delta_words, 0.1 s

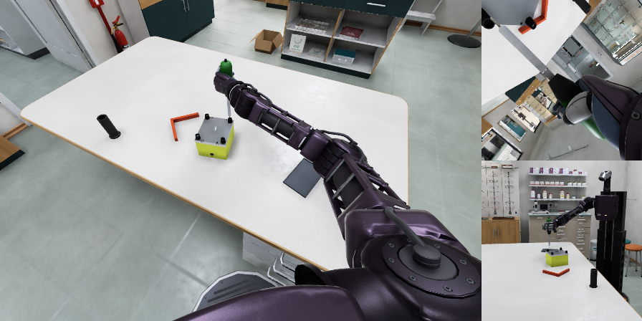R -38 367 616, 20 4 98, -98 11 19, 0, tips 11 38 99, 17 35 102, 5 27 99, -10 38 102, -24 41 91. Base. Head -18 54. Camera 1396, 0 81 59, 100 0 0

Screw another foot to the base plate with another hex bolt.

R away 1 tipaway 0t509523487i497474480m501498498r500501500l499497499 B500500500
